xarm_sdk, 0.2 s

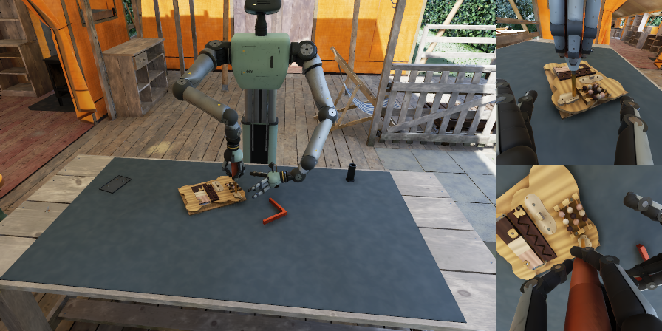R 508 -110 143, 1 -1 -100, -7 100 -1, 27, tips 0 -17 144, 23 -4 145, 0 27 148, -23 -1 145. L 492 -21 93, 0 -98 -21, -100 0 0, 126, tips 0 76 145, 23 -102 130, 0 -74 147, -23 -102 129. Base. Camera 1818 50 987, -85 -6 -52, -6 100 0
right.set_servo_cartesian([508.3, -109.6, 142.7, -179.5, 0.3, -175.8])
right.set_gripper_position(181)
right.move_thumb(0.0, -17.1, 143.8)
right.move_index(23.0, -3.8, 145.0)
right.move_middle(0.0, 27.5, 148.3)
right.move_ring(-23.0, -1.1, 144.8)
left.set_servo_cartesian([491.6, -21.1, 92.9, -179.6, -77.8, -90.6])
left.set_gripper_position(850)
left.move_thumb(0.0, 76.1, 145.4)
left.move_index(23.0, -101.9, 129.9)
left.move_middle(0.0, -73.8, 146.8)
left.move_ring(-23.0, -102.5, 129.0)
base.move(0.0, 0.0, 0.0)

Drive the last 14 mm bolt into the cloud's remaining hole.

right.set_servo_cartesian([505.2, -110.4, 138.8, -179.5, -0.7, -175.7])
right.set_gripper_position(77)
right.move_thumb(0.0, -15.1, 143.8)
right.move_index(23.0, -1.7, 146.0)
right.move_middle(0.0, 17.3, 146.2)
right.move_ring(-23.0, 4.0, 146.9)
left.set_servo_cartesian([491.7, -21.1, 92.8, -179.7, -77.8, -90.5])
left.move_index(23.0, -103.3, 128.3)
base.move(-0.1, 0.1, 0.0)
